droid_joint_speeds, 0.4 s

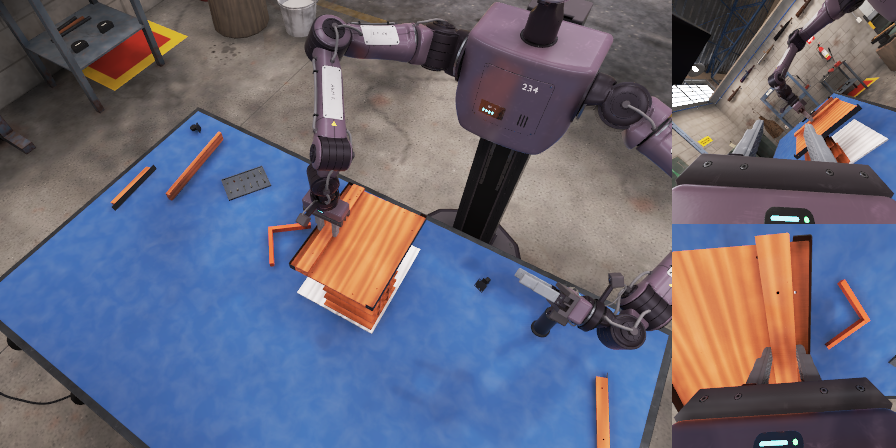R joints 113 41 -126 88 -70 18 -49, 537 -271 183, 0 1 -100, 6 -100 -1, 34. L joints 45 71 -63 91 4 73 23, 503 203 331, 3 -98 17, -63 -15 -76, 58. Torso joints 730. Base. Camera 1067 143 1186, -46 -33 -83, -55 84 -4

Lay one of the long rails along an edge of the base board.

[0.01, 0.04, 0.00, 0.03, 0.00, -0.01, 0.00, 1.00, 0.00, 0.00, 0.00, 0.00, 0.00, 0.00, 0.00, 0.47, 0.000, 0.000, 0.000, 0.000]
